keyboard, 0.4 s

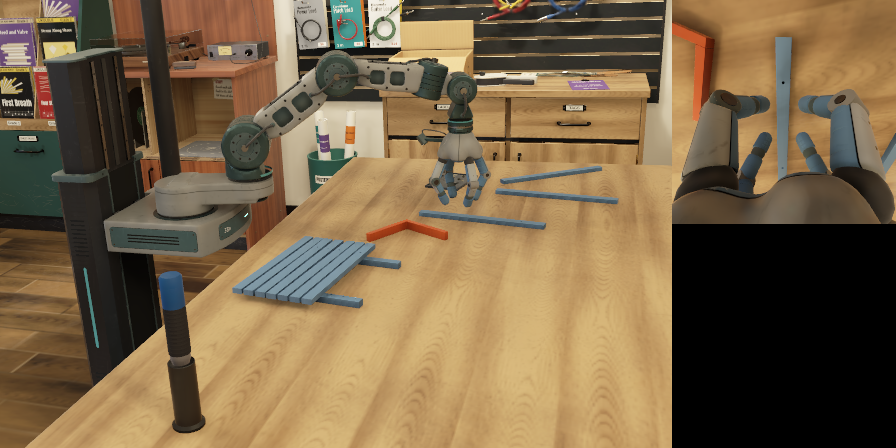R 270 581 1865, -1 100 0, 95 0 31, 58, tips 0 -38 158, 39 0 157, 0 39 158, -39 0 158. Base. Camera 1400, -2 32 95, 100 5 0

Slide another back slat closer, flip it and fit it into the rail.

> f4
